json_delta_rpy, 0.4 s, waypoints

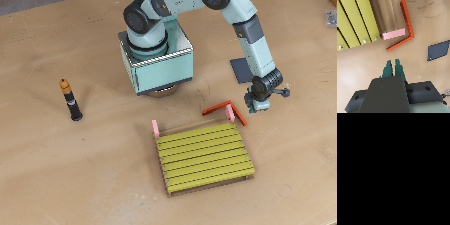R 362 257 117, -28 4 -96, -95 16 28, 11. Camera 1105 -281 1219, -60 17 -78, 33 94 -5

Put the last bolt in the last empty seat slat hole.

{"arm": {"position": {"x": -132.8, "y": 90.8, "z": -17.7}, "rotation": {"roll": -12.6, "pitch": -5.6, "yaw": 1.5}}}
